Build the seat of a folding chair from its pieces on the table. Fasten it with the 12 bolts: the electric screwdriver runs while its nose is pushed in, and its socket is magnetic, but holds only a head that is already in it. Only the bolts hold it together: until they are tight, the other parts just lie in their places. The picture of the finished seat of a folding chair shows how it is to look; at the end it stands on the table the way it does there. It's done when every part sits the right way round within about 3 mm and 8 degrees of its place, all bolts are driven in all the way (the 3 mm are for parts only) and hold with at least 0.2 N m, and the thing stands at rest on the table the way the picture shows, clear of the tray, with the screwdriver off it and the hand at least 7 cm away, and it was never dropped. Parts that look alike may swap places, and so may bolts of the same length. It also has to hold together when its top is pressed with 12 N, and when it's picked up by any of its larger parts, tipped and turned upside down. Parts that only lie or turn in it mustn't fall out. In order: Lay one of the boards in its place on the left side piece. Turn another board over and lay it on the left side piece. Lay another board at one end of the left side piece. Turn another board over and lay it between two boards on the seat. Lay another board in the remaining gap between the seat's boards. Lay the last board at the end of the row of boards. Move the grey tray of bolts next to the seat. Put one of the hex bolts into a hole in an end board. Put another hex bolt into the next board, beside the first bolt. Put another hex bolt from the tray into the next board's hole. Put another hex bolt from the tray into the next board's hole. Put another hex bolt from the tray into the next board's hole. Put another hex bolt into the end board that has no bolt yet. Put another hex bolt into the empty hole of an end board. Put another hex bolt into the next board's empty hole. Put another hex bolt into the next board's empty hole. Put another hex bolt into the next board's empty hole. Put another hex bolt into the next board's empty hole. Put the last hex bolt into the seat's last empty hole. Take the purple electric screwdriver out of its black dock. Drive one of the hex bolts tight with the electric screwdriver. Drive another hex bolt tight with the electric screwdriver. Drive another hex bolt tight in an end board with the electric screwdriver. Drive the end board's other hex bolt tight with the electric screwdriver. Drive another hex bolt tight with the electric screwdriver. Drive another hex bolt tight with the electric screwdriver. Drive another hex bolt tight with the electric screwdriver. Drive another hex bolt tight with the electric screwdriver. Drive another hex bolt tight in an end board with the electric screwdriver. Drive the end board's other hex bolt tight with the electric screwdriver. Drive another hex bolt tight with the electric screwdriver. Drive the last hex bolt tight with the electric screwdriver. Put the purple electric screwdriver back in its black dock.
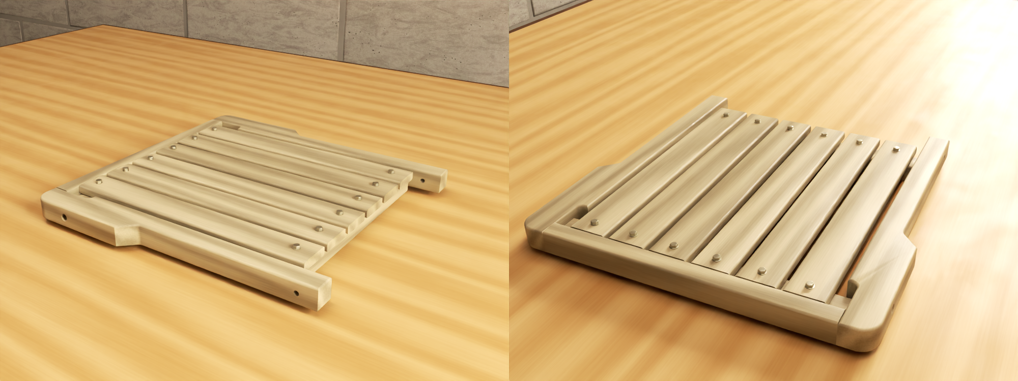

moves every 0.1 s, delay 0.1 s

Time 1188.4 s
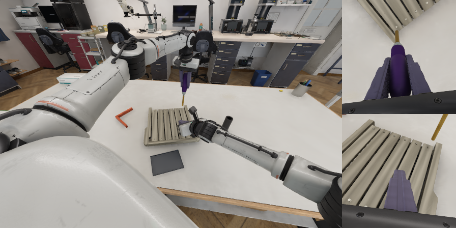C542 R514620363470558575593501537000e575557255 L522588409509597521408500540030e470527335 E538542

R500500500
hold
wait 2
R496499497
R488498493
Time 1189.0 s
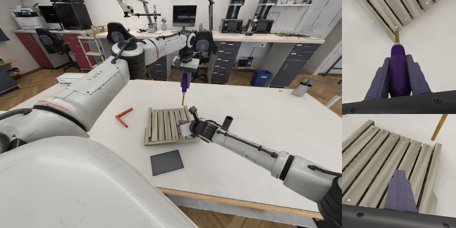C542 R514620363470558575593501537000e575557255 L522588409509597521408500540030e470527335 E538542

R478498488
R469499483e494515499
R464499481
R461500480
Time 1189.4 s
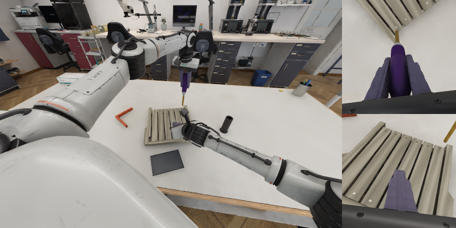C542 R503618357469558575593501537000e574560255 L522587409509597521408500540030e470527335 E538542

R462502481
R469507484
R479511489
R490514494501500500500
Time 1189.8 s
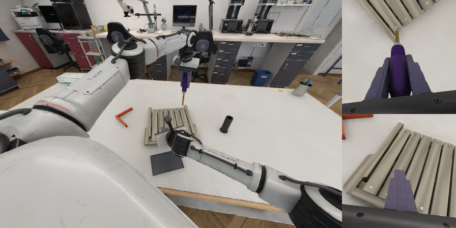C542 R488620349470558575593501537000e568566255 L522587409509597521408500540030e470527335 E538542

R498513498
R500510499
R500507500
R500505500
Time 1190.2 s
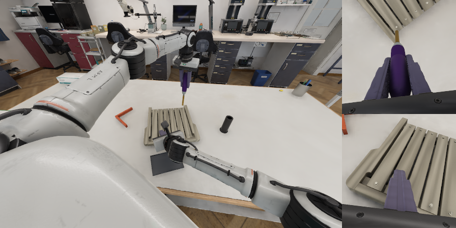C542 R487625348470558576593500537000e565570254 L522587409509597521408500540030e470527335 E538542

hold
hold
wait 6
R500502500
hold
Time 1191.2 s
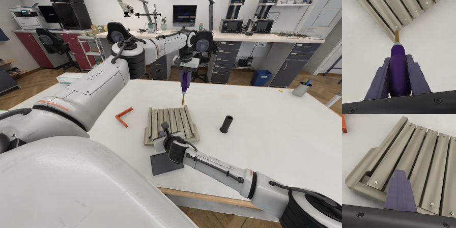C542 R487626348470558576593501537000e565570254 L522587409509597521408500540030e470527335 E538542

hold
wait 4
R500501500
R500503500
R500505499
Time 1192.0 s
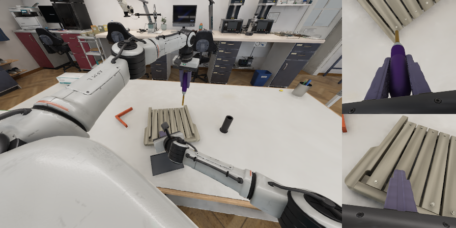C542 R487627349470558576593501537000e565571254 L522587409509597521408500540030e470527335 E538542

R501506500
R501508500
R502510500
R502511499
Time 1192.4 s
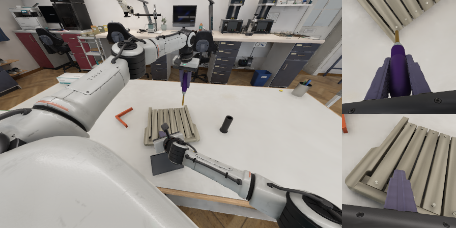C542 R486627349469556577593501537000e564572254 L522587410509597521408500540030e470527335 E538542

R503512499
R503513499
R503514499497501499500
hold
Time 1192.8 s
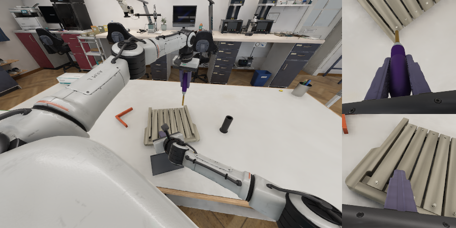C542 R486627349469555577593501537000e564572254 L522587410509597522408500540030e470527335 E538542

hold
hold
hold
hold
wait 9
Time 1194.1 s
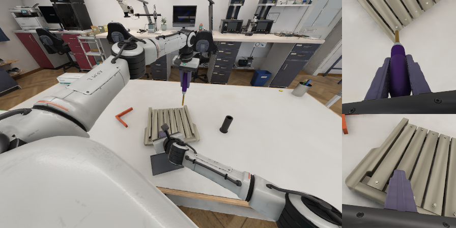C542 R486627349469555577593501537000e564572254 L522587410509597522408500540030e470527335 E538542

hold
hold
hold
hold
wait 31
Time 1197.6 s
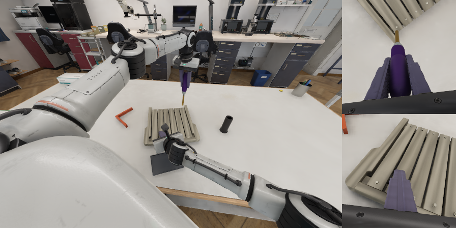C542 R486627349469555577593501537000e564572254 L522587410509597522408500540030e470527335 E538542

hold
hold
hold
hold
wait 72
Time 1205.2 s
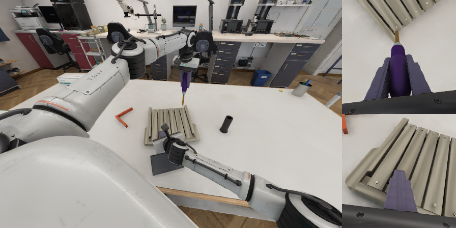C542 R486627349469555577593501537000e564572254 L522587410509597522408500540030e470527335 E538542

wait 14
R503513499497500499500
R503513499500499500500
R504512498502498501500
R504512497502498501500
R503512498501499501500
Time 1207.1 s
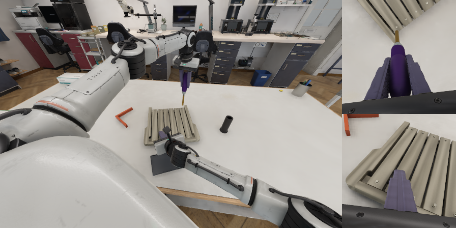C542 R486627349465551579592501540000e566575252 L522587410509597521408500540030e470527335 E538542

hold
R503512499498500499500
R503512499498500499500
hold
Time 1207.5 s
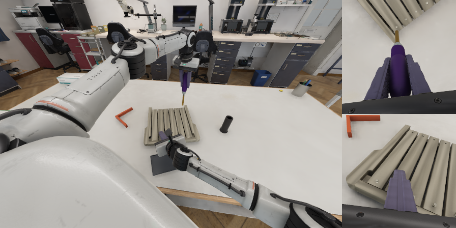C542 R486627349463547580591501541000e567577250 L522587410509597521408500540030e470527335 E538542

hold
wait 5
R503513499496501498500
R504515499495501498500
R505516499495501498500
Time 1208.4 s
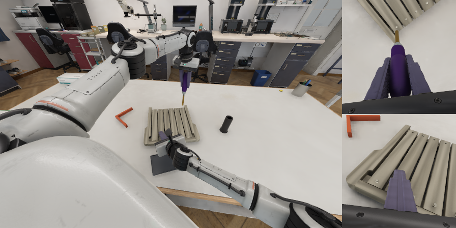C542 R486627349463548580591501541000e567577250 L522587410509597522408500540030e470527335 E538542

R505517498
R505518499
R505517499
hold
hold
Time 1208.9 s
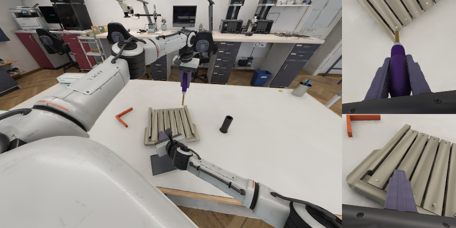C542 R486627349463548580591501541000e567577251 L522587410509597522408500540030e470527336 E538542

hold
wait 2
Re498494504
hold
hold
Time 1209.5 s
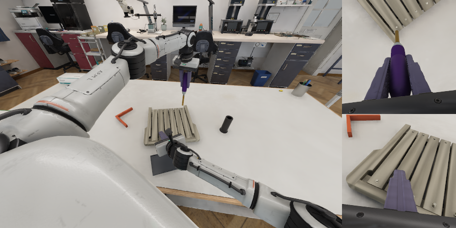C542 R486627349463548580591501541000e567576251 L522587410509597522408500540030e470527336 E538542

hold
hold
hold
hold
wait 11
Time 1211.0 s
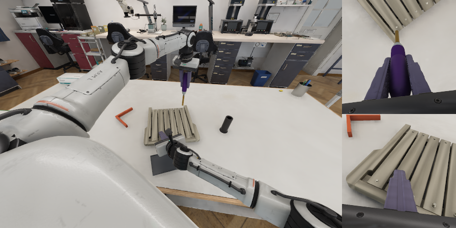C542 R486627349463548580591501541000e567575251 L522587410509597522408500540030e470527336 E538542

hold
hold
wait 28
L500501501
L498505498501500500500e487494503
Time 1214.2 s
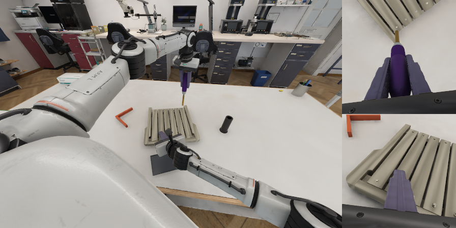C542 R486627349463548580591501541000e567575251 L522587410509597522408500540030e470527336 E538542

L497509494503500500500
L497510493
L498508494501500500500
L499506498
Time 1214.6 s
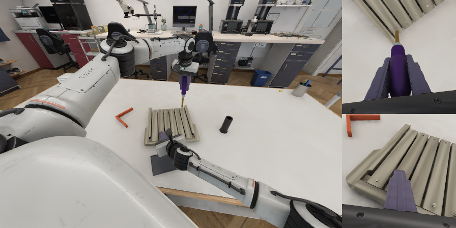C542 R486628349463548580591501541000e567575251 L521591407509596525408498540030e463526337 E538542

L499505500
L500504501
L500503501
L500503501
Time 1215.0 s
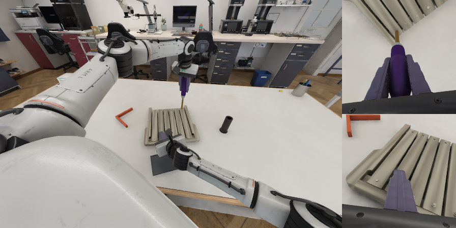C542 R486627349463548580591501541000e567575251 L521592406509596525408498540030e461526337 E538542

L500504501
L500504501
L500505501
L499507501
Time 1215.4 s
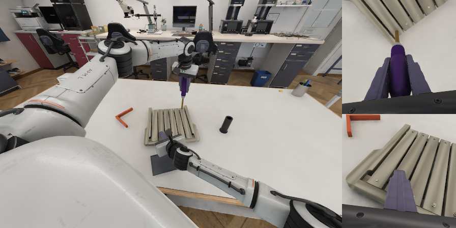C542 R486628349463548580591501541000e567576251 L521593406509596526408498540030e461526338 E538542

L499508501
L499509502
L499509502499500500500
L499509501
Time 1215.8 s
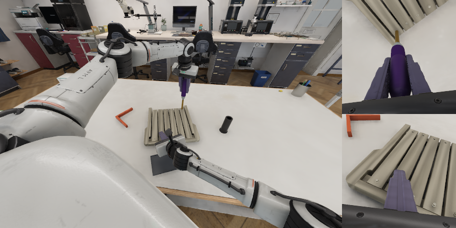C542 R486628349463548580591501541000e567576251 L521594407510596526408498540030e460527338 E538542

hold
L499508501
hold
hold
